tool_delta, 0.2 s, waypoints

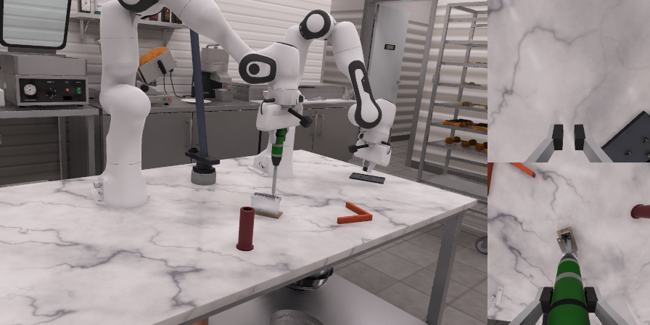R 124 239 1276, 0 100 1, -62 0 -78, 35. L 535 413 1650, -19 98 -10, -28 5 96, 12. Camera 1257, 2 25 97, 100 -6 0

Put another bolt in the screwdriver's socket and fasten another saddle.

R500500498500500500465 L468543502497492505500
